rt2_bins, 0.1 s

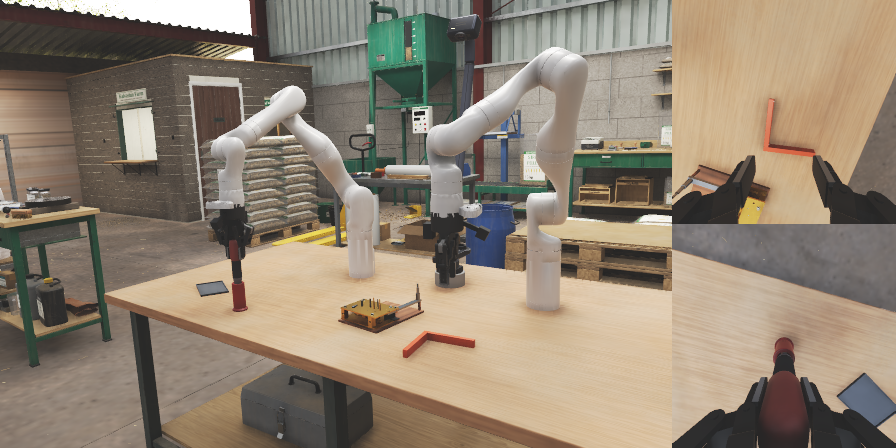R 557 -430 945, 3 1 -100, 26 -97 0, 35. L 481 249 952, 0 0 -100, 97 26 0, 60. Camera 1568 829 1297, -75 -63 -18, -64 77 -5

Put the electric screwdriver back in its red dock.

0 128 128 127 128 128 128 179 128 128 128 128 128 128 75
